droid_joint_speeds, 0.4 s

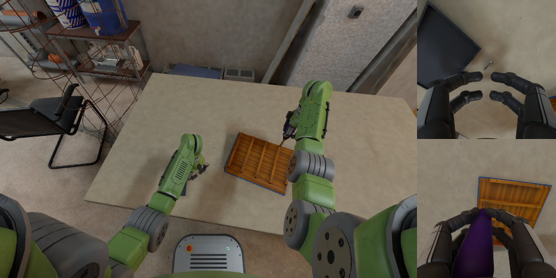R joints 21 24 38 40 135 128 -50, 589 -384 921, 0 2 -100, -96 27 1, 8, tips 19 -19 145, 18 6 145, -18 6 145, -18 -20 145. L joints -19 -11 45 58 144 114 -69, 449 61 783, -3 -2 -100, 64 -77 -1, 12, tips 19 14 130, 18 -14 130, -18 -14 130, -18 13 130. Torso joints 761. Base. Head 0 56. Camera 106 -2 1595, 56 0 -83, 0 -100 0

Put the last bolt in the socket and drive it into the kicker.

[0.00, 0.00, 0.00, 0.00, 0.00, 0.00, 0.00, 1.00, 0.000, 0.000, 0.000, 0.000, 0.000, 0.000, 0.000, 0.000, 0.000, 0.000, 0.002, 0.000, 0.02, 0.07, -0.11, -0.03, 0.06, -0.12, 0.22, 0.90, 0.000, 0.000, 0.000, 0.000, 0.000, 0.000, 0.000, 0.000, 0.000, 0.000, 0.000, 0.000, 0.000, 0.000, 0.000, 0.000, 0.00, 0.00]
